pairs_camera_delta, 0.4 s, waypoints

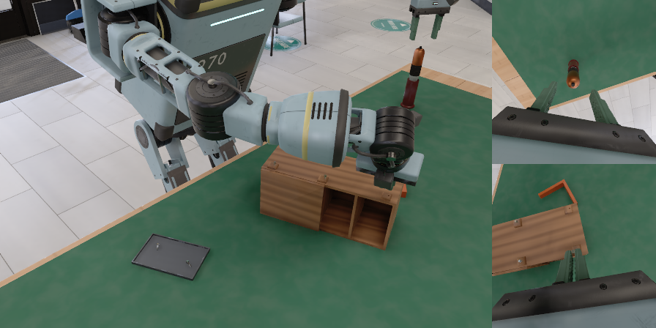R 288 39 920, 23 42 88, 90 26 -36, 6. L 568 -411 1438, 0 82 58, -99 9 -12, 62. Base. Camera 752, -1 -82 -58

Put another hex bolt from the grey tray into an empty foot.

R: position x=+8 y=+9 z=+7 rotation rx=+1.5 ry=+0.6 rz=-0.8 grip=-6 | L: position x=+0 y=+0 z=+0 | base forward=+0 left=+0 turn_left=+0.0
